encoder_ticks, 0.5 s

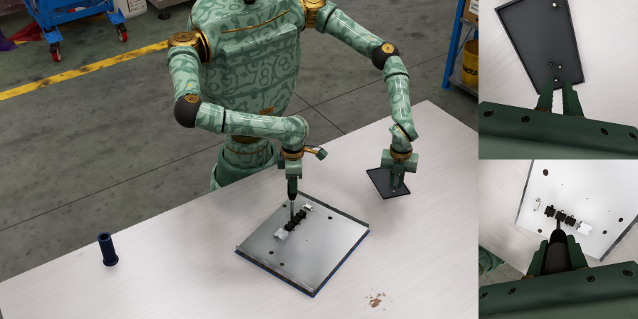R joints 96 30 -101 89 -119 94 -28, 519 -142 167, -1 1 -100, 86 -52 -1, 29. L joints 81 24 -102 55 -115 79 -37, 587 223 39, 0 0 -100, 74 67 0, 15. Torso joints 328. Base. Camera 1606 -897 1380, -68 36 -64, 51 86 -5
3136,2384,903,3056,693,3112,1731,29,2975,2323,893,2679,744,2949,1624,15,328,0,0,2048

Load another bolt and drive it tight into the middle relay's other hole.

3128,2382,902,3053,689,3105,1734,0,2975,2321,893,2676,744,2950,1622,15,328,0,0,2048
